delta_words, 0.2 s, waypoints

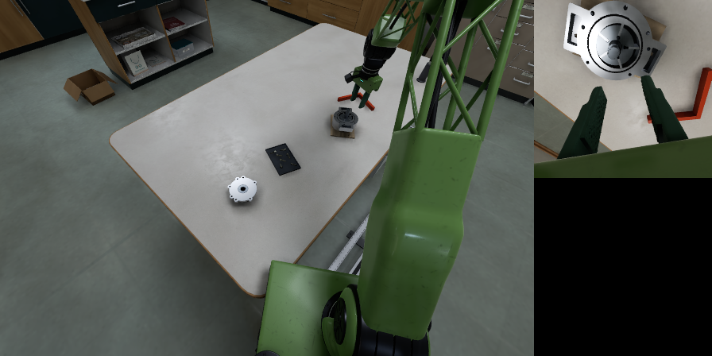R 389 609 821, 0 100 1, -44 -1 90, 45. Base. Head 10 55. Camera 724, 0 82 57, 100 0 0

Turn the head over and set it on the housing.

R up 4 cw 1 B500500500
